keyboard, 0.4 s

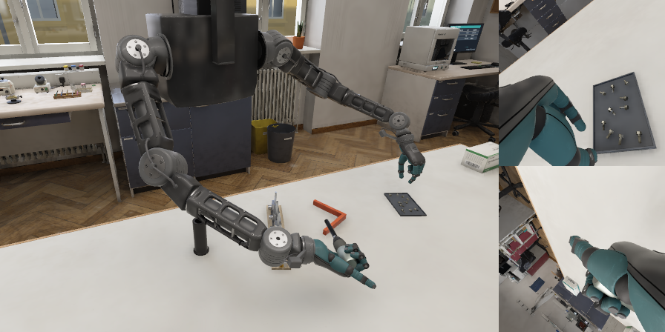R 288 502 561, 86 -50 7, 50 86 -11, 0, tips 65 95 80, 21 39 74, 5 33 67, -11 38 72. L 622 610 1082, 0 100 0, -41 0 91, 15, tips 15 -26 124, 15 -68 125, 6 -43 74, -10 -41 66. Base. Camera 685, 1 46 89, 100 -1 0

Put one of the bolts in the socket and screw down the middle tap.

L> z22 thumb -1 19 2 index -1 -22 2
